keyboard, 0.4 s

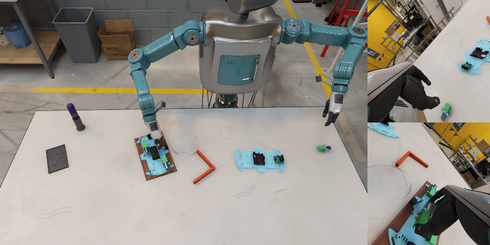R -142 1085 780, -5 99 11, 34 12 -93, 43, tips 15 8 124, 16 87 126, 6 45 63. L 642 925 781, 0 100 0, 16 0 99, 23, tips 16 -21 124, 15 -73 125, 7 -44 74. Base. Camera 1148, -1 77 64, 100 1 0

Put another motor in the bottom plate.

R> d2 f20 w3 k1 l1 x15 L> x1
